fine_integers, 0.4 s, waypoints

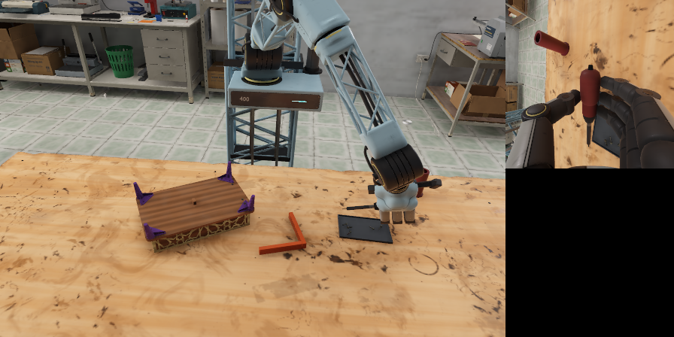R 589 415 90, -53 32 -79, 83 2 -55, 29, tips 0 -27 175, 30 25 177, 0 26 177, -30 24 178. Camera 1359 60 702, -83 -6 -56, -8 100 2
58923,41456,9026,-18296,-16891,2384,2921,0,-2673,17543,3034,2489,17717,0,2578,17730,-3034,2381,17775

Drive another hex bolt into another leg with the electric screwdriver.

58827,33059,11765,-15253,-21212,3488,1383,0,-797,16875,3034,1310,17343,0,1476,17353,-3034,1374,17453
